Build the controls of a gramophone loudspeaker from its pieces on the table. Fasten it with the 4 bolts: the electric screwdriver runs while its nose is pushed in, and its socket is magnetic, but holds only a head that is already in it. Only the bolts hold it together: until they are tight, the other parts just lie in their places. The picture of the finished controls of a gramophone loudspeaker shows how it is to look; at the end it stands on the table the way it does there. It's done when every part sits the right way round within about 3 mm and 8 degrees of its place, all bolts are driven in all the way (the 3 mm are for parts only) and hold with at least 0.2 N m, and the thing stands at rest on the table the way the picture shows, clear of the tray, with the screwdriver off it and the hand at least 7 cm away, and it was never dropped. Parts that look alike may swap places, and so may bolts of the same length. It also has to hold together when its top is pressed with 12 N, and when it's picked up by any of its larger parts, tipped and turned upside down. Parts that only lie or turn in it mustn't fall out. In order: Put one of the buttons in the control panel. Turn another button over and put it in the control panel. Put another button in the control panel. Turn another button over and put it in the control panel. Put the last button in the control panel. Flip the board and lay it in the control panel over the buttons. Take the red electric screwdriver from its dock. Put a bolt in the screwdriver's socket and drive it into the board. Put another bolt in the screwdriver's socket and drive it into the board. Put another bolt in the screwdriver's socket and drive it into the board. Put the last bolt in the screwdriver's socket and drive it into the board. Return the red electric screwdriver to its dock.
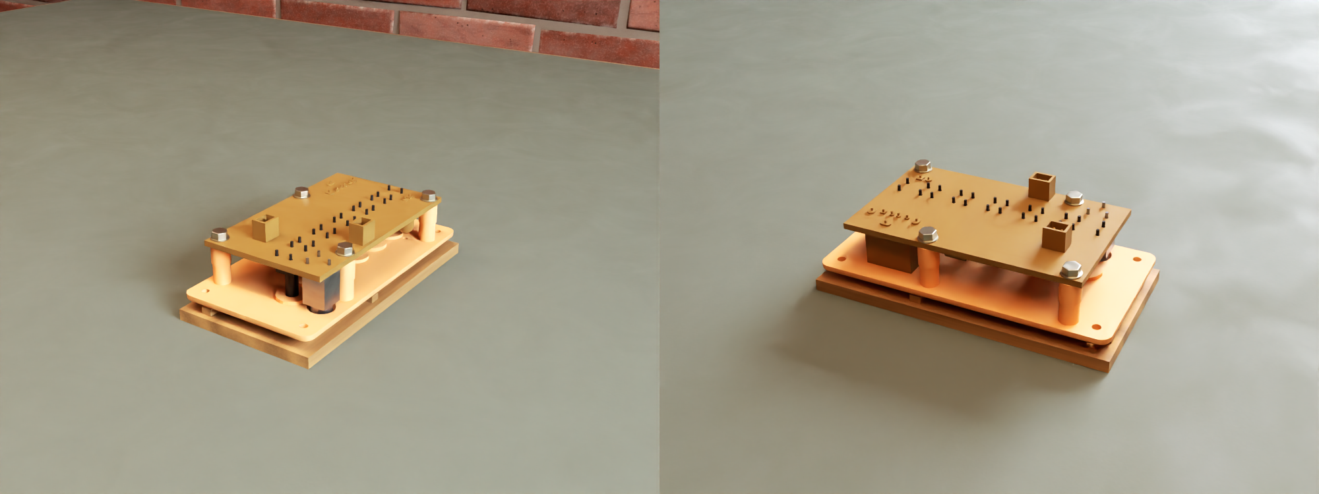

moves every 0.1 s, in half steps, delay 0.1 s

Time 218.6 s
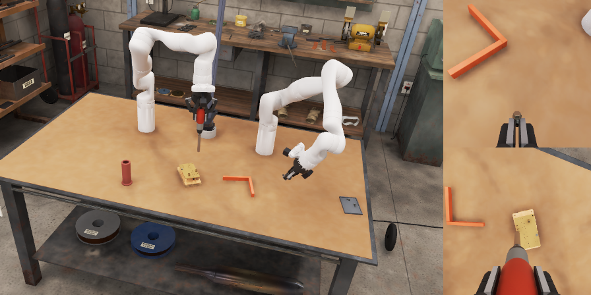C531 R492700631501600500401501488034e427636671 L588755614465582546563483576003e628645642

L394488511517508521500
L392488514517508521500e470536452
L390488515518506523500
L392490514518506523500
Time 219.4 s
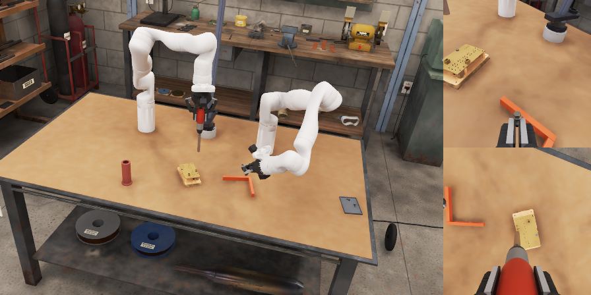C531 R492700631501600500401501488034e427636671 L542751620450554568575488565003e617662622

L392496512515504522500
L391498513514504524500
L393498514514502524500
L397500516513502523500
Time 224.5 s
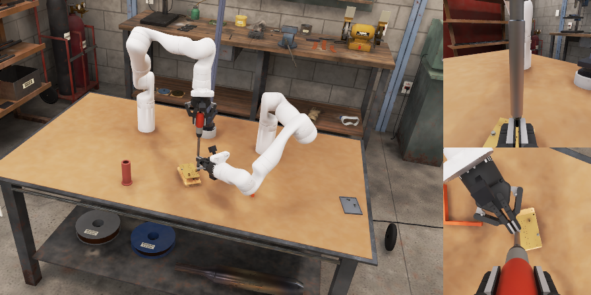C531 R492706633501600500401501490034e424636671 L494751630441521578580500560003e595691605

R500502500500538500500
R500502500500540500500
R500502500500540500500e501498502
R500502500500538500500
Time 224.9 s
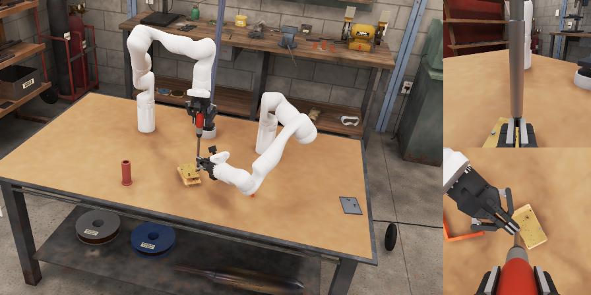C531 R492706633501600500402501518034e425634672 L494751630441521578580500560003e595691605

R500502500500538500500
R500500500500538500500
R500500500500538500500
R497500499500540500500
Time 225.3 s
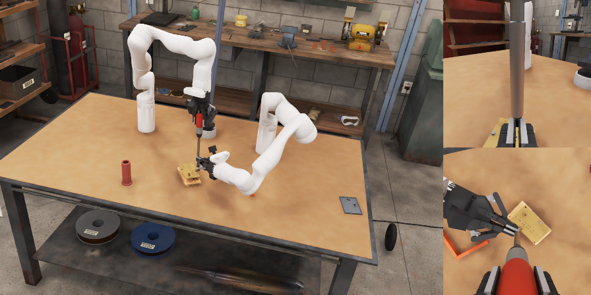C531 R492706633501600500411501545034e426633673 L494751630441521578580500560002e595691605

R498498501500540500500
R500498500500538500500
R500498500500538500500
R501498502498540501500
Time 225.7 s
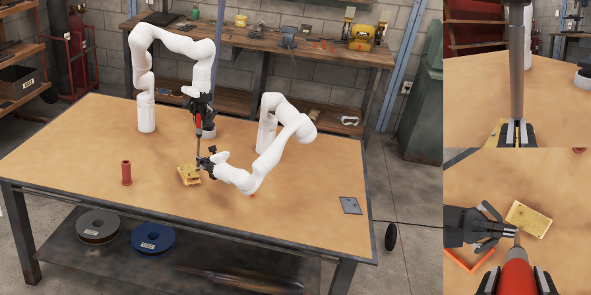C531 R492706633501600500427501569034e426632675 L494751630441521578580500560002e595691605

R501498502498540501500
R500498500500532500500
R499498498500506500500
R500498500500478500500
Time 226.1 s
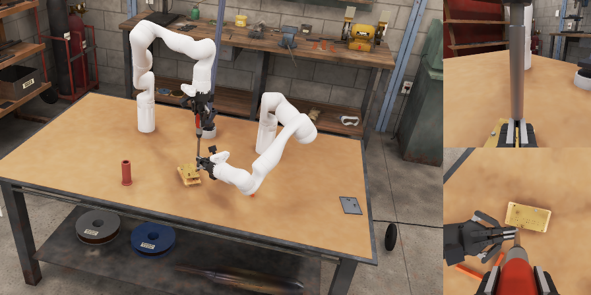C531 R492706633501600499446501584034e427630677 L494751630441521578580500560002e595691605

R500498500500464500500
R499498498500464500500
R499498498501466502500
R500500500500468500500
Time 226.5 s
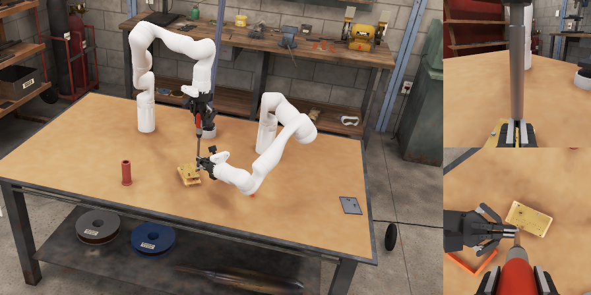C531 R492706633501600500428501569034e427631676 L494751630441521578580500560003e595691605

R500500500500480500500
hold
L500500500
hold
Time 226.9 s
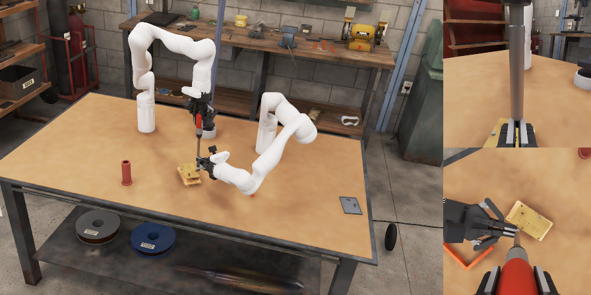C531 R492706633501600500420501560034e426632675 L494751630441521578580500560002e595691605

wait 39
L500500500500500500514
hold
hold
hold
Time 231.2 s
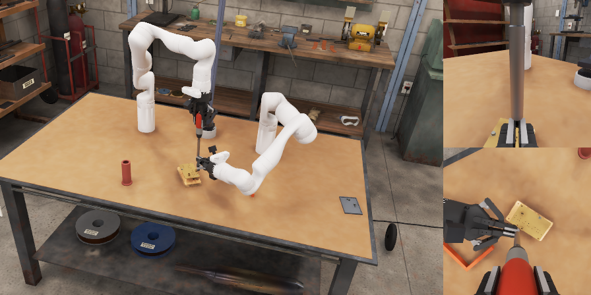C531 R492706633501600500420501560034e426632675 L494751630441521578580500560011e595691605

hold
L502500495
L504502489497502499500
L498508483494508496500
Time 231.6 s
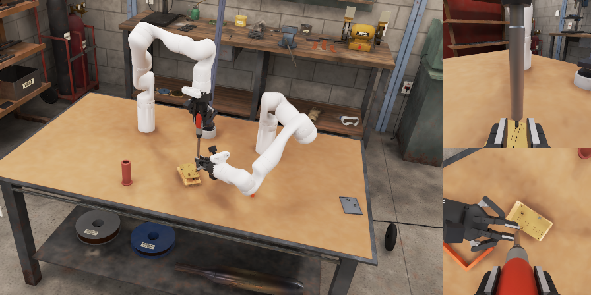C531 R492707633501600500420501560034e426632675 L494751630441521578580500560020e595691605

L488514479490516494488
R500504500500496500500 L477524475485522492500
R500510500500492500500 L470536474481526489500
R501524502500484500500e489510487 L466546481481526489500
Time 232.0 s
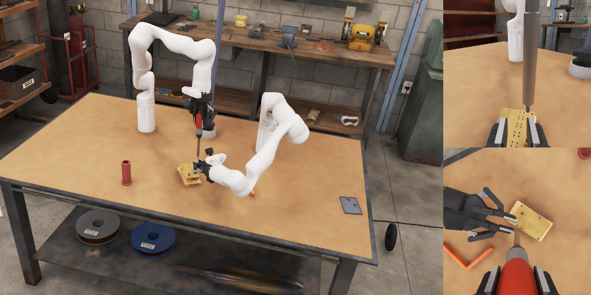C531 R492707633501600500419501559034e426632675 L492754625450529581585501552019e585691604

R501536502500476500500 L470552488484522490500
R500550500500468500500 L479550493488514494500
R496556497502464499500 L489544496494508496500
R499554498502466499500 L496534497
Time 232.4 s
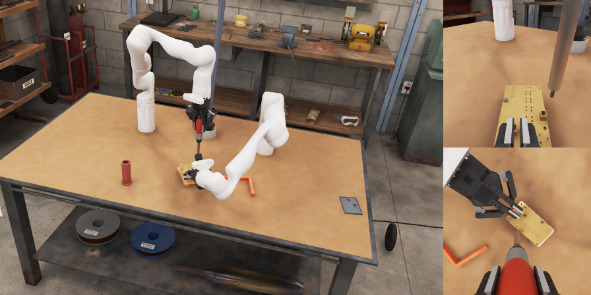C531 R492714633501600500411501545034e424635672 L487764622465541584592500538006e566697603

R501544502500472500500 L498524501
R501530502500480500500 L498514501
R499518498500486500500 L498510501
hold
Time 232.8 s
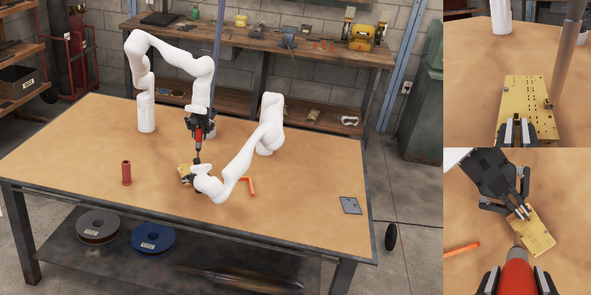C531 R492724633501600500403501525034e423638668 L486768622466542584593500537006e564700603

R501502502
hold
R500498500
hold
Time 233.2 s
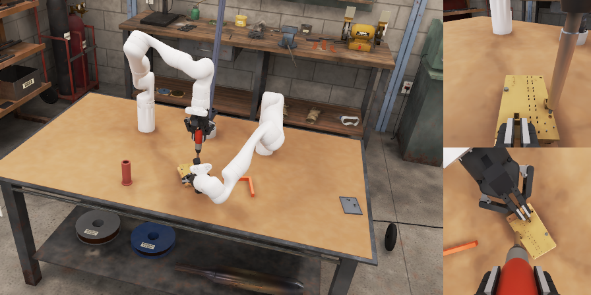C531 R492726633501600500402501522034e422639667 L486768622466542584593500537006e564700603

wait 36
R500500500
R500502500
R500506500
R500506500
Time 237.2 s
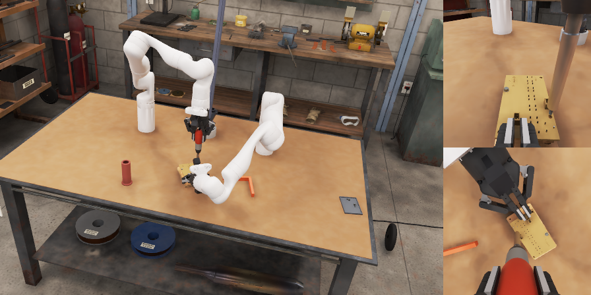C531 R492726633501600500403501522034e422639667 L486768622466542584593500537006e564700603

R502506499
hold
R502502499
R503500501
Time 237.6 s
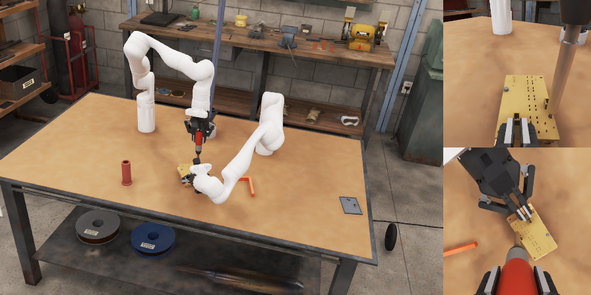C531 R492728632501600501403501522034e423640667 L486768622466542584593500537006e564700603

hold
R500498504
R499498503
R497498499501500497500
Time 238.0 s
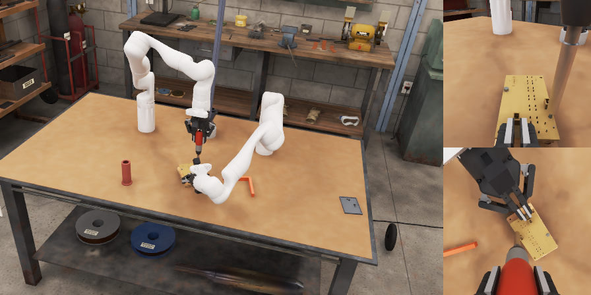C531 R492728633501600500403501522034e423639667 L486768622466542584593500537006e564700603

R498498496
R500498496
R504498498
R504500503
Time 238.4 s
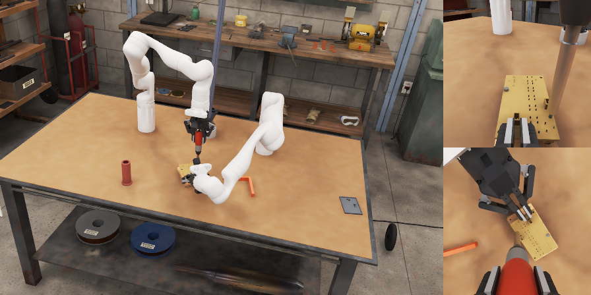C531 R492728632501600501403501522034e422640667 L486768622466542584593500537006e564700603

R503500505
R497498504
hold
R496498497
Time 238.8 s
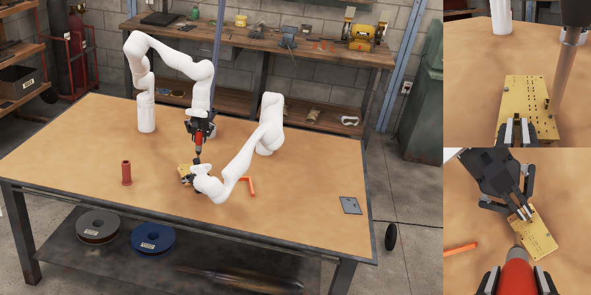C531 R492728633501600500403501522034e422639667 L486768622466542584593500537006e564700603

hold
R502500499
hold
R503500501
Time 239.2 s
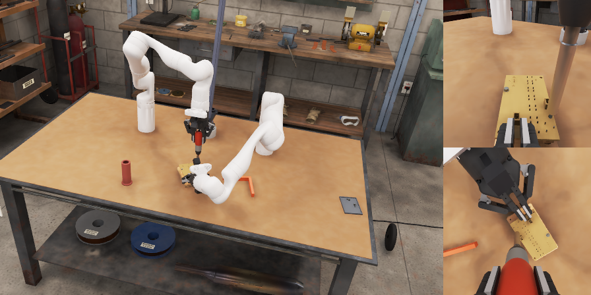C531 R492728632502600500403501522034e422639667 L486768622466542584593500537006e564700603

R500502500
hold
R500500500
hold
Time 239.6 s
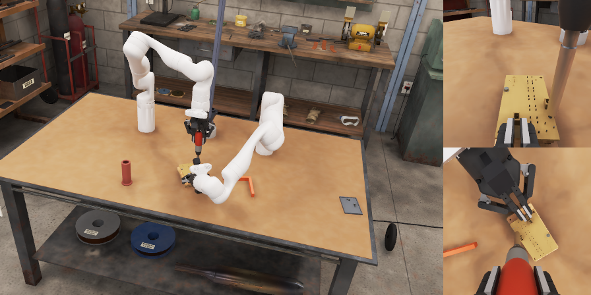C531 R492728633501600500403501522034e422640667 L486768622466542584593500537006e564700603

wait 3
R500500500
R500502500
R500508500
R500514500
R500514500
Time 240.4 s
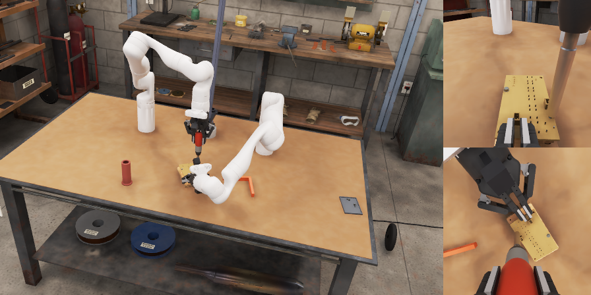C531 R492729633501600500403501522034e422640666 L486768622466542584593500537006e564700603

R502518499
R502516499
R500516500
hold
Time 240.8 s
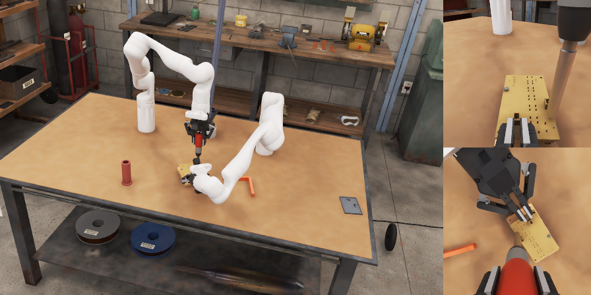C531 R492730632501600501403501522034e423640666 L486768622466542584593500537006e564700603

R500516500
R500516500
hold
R500516500
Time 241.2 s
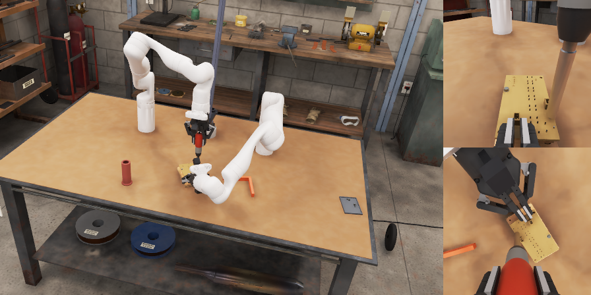C531 R492730632501600500403501522034e423640666 L486768622466542584593500537006e564700603

R500518500
hold
R500518500
hold
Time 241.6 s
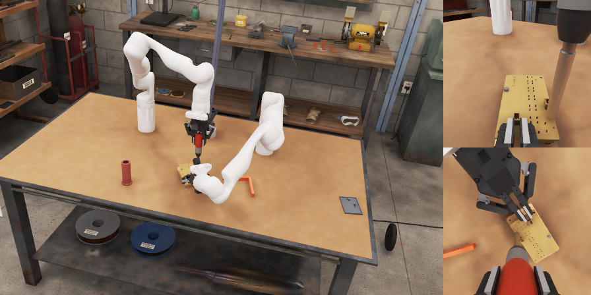C531 R492731632501600500403501522034e423640666 L486768622466542584593500537006e564700603

R500520500
hold
hold
hold
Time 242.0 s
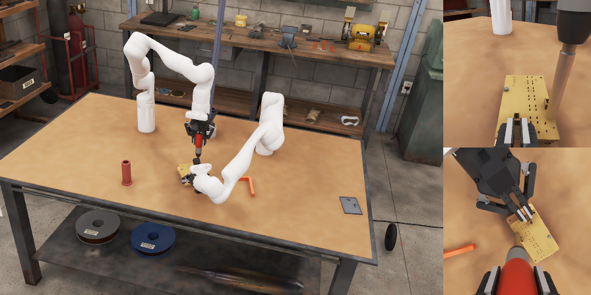C531 R492731632501600500403501522034e423640666 L486768622466542584593500537006e564700603

hold
hold
hold
hold
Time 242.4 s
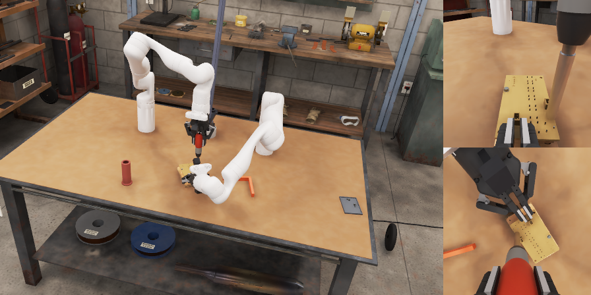C531 R492731632501600500403501522034e423640666 L486768622466542584593500537006e564700603

hold
hold
hold
hold
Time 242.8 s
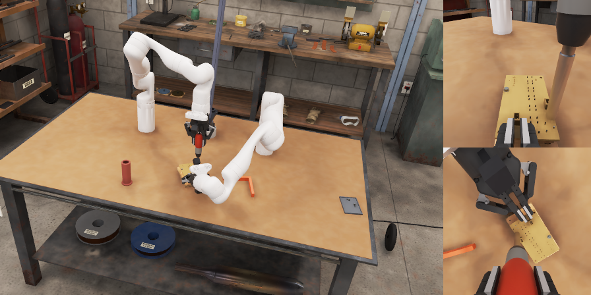C531 R492731632501600500403501522034e423640666 L486768622466542584593500537006e564700603

hold
hold
hold
hold
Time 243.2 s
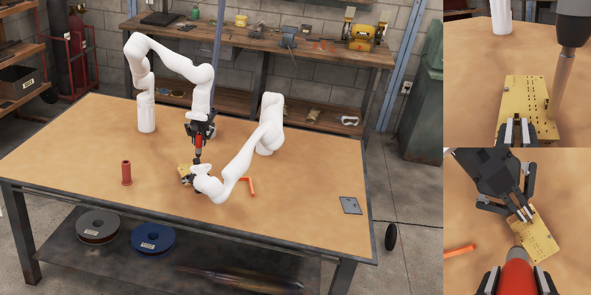C531 R492731632501600500403501522034e423640666 L486768622466542584593500537006e564700603

hold
hold
hold
R500510500
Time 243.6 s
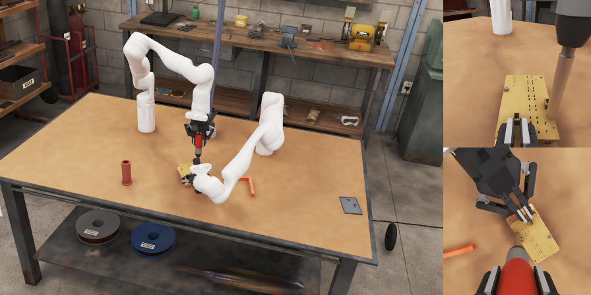C531 R492731632501600500402501522034e423640666 L486768622466542584593500537006e564700603

R500504500
R500496500
R500490500
R500484500
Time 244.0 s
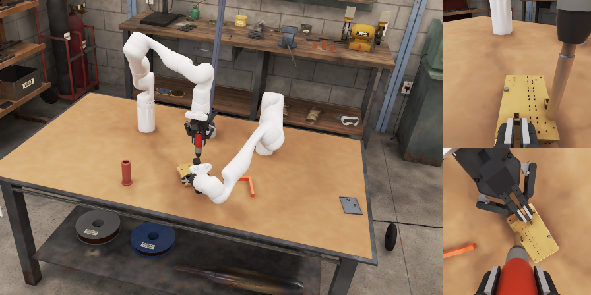C531 R492730632501600500403501522034e423640666 L486768622466542584593500537006e564700603

R502472499
R502466499
R498472501
R498480501
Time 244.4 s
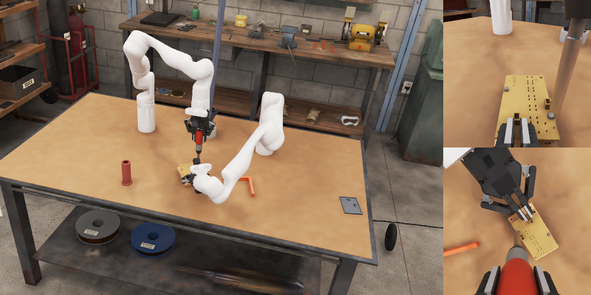C531 R492726632502600500403502522034e422639667 L486768622466542584593500537006e564700603

R499484498
R499494498
R500496500
hold
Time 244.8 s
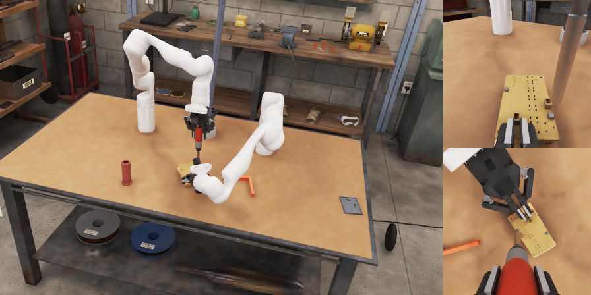C531 R492723632502600501403502522034e422638668 L486768622466542584593500537006e564700603

hold
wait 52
L502506499
L504500498
L508490494499498498500
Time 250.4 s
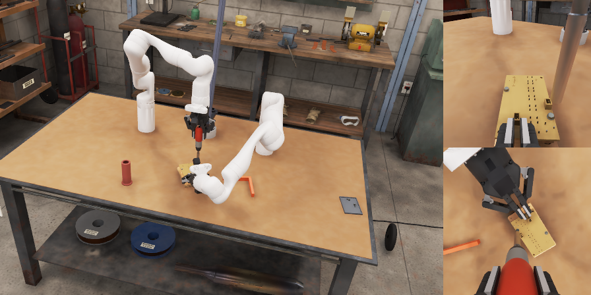C531 R492723632502600501403502522034e422638668 L486768622466542584593500537006e564700603

L514476489499496494500
L523464484501492484500
L535462485505486473500
L553470486508478461504
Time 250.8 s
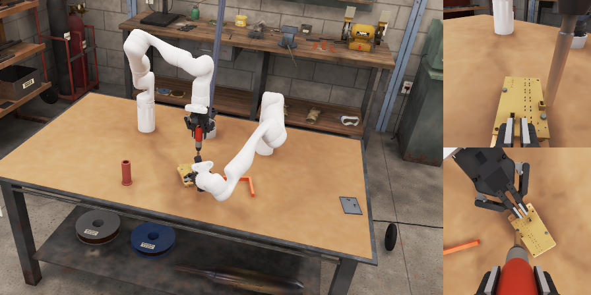C531 R492723632502600501403502522034e422638668 L489764620466544583592495540006e566695603

L565476488509472449500
L573484491510468442500
L578490491511464439500
L580494490510462438500
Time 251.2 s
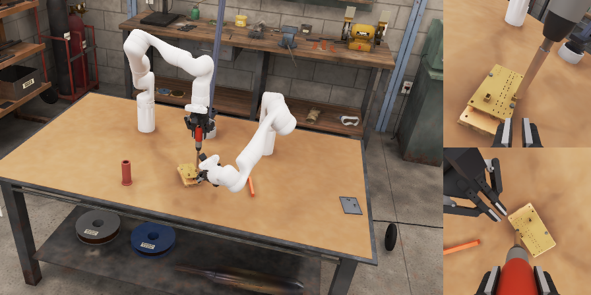C531 R492723632502600501403502522034e422638668 L502759618467550580574462555010e574681606

L581496494510460438500
L583498493510458438500
L586498490510456438500
L583500489508454438500e506440531
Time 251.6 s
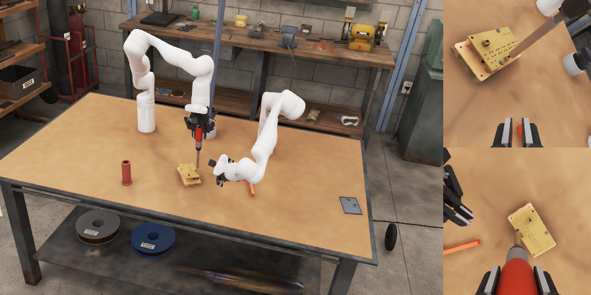C531 R492723632502600501403502522034e422638668 L519758616468559574530432567010e580667611

L583500489509452440500
L582498490508450443500
L582498490508450443500
L583498489506448444500
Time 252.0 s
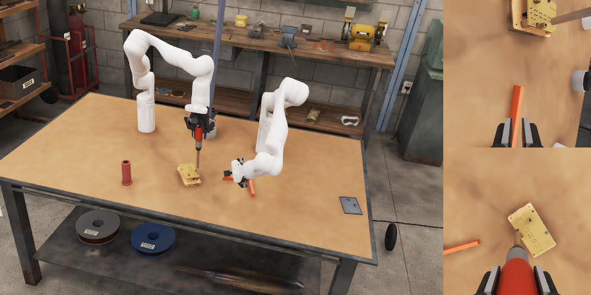C531 R492723632502600501403501522034e422638668 L537758614471568568474426562010e582655617

L582500491506446444500
L582500490505444446500
L580500490506444448500
L583502489504442449500
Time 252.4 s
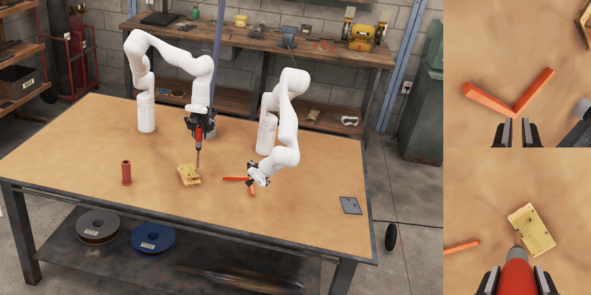C531 R492723632502600501403502522034e422638668 L554758612474576560426445538010e582647623

L584502491503440452500
L587504491503438452500
L587504491503436452500
L583504489502436454500
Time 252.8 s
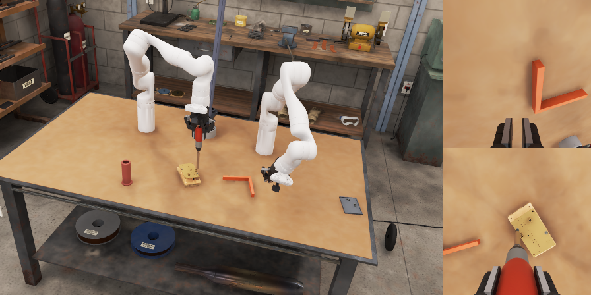C531 R492723632502600501403502522034e422638668 L573758610477583552403476496010e583641627

L583502489502436457500
L583502489500434458500
L584504491501432460500
L586504490500430462500
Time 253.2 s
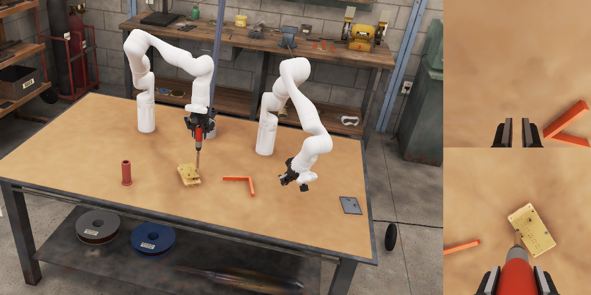C531 R492723632502600501403502522034e422638668 L591759607482588543414507449010e582639629

L589504491498428463500
L589504491497426466500
L586506490496426469500e501506493
L587508491496426469500
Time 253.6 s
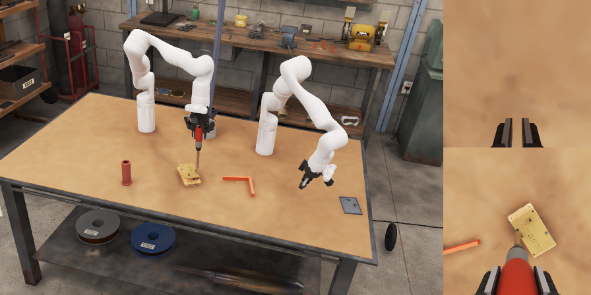C531 R492723632502600501403502522034e422638668 L609760605485593533457524413010e584639630

L584508491497426470500
L587506491496424473500
L589508491493424477500
L586506490491424478500
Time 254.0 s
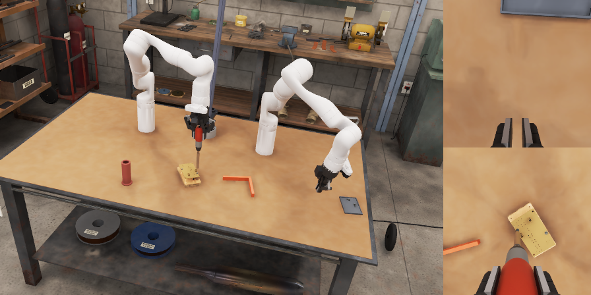C531 R492723632502600501403502522034e422638668 L628761603490597524515525404010e585642627

L586508490492422479500e515526481
L588510493491422482500
L589510495490422485500
L583512493489424487500
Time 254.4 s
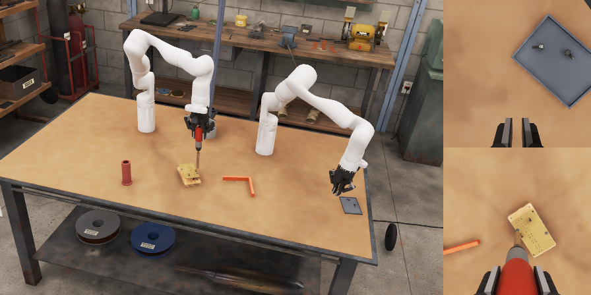C531 R492723632502600501403502522034e422638668 L647763601494599513569514428010e590647624

L579512493489428487500
L566512495490438489500
L553510495490452494500
L536510496494468496500
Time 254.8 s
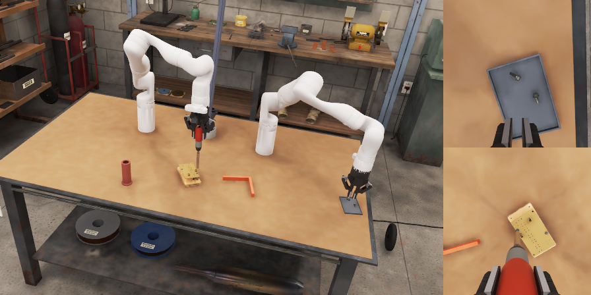C531 R492723632502600501403502522034e422638668 L663765600498600504596503473010e597652621

L523508498496482497500
L507504497497492499500
hold
hold
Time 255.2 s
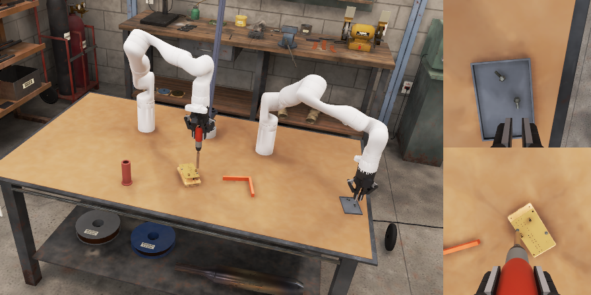C531 R492723632502600501403502522034e422638668 L669767599500600500599500489010e600655620

hold
L500500500
L500500500
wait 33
L500504500
L500512500502496499500
